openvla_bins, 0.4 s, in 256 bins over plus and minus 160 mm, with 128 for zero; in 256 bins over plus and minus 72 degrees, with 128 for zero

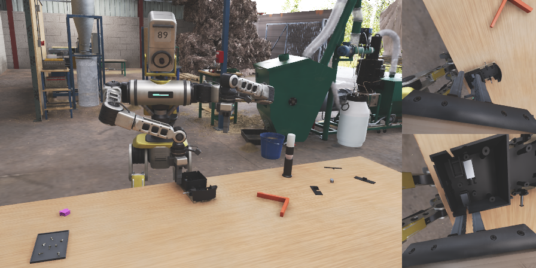R -101 204 1475, -3 96 27, 36 26 -89, 14. L 108 -21 1446, -3 96 29, -21 27 -94, 24. Base. Camera 643, 3 -96 -28

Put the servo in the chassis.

128 109 121 128 129 128 32 124 134 120 130 110 129 84 128 128 128
